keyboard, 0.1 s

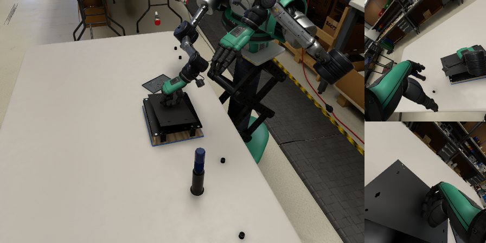R -45 737 882, -8 100 -2, -97 -8 -23, 0, tips 18 38 107, 19 56 109, 6 45 63, -10 43 56, -22 42 51. L 154 480 796, 0 100 0, 85 0 53, 96, tips 15 12 123, 21 -106 124, 4 -106 125, -13 -107 122, -28 -104 102. Base. Camera 819, 0 68 73, 100 -1 0

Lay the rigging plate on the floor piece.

R> e1
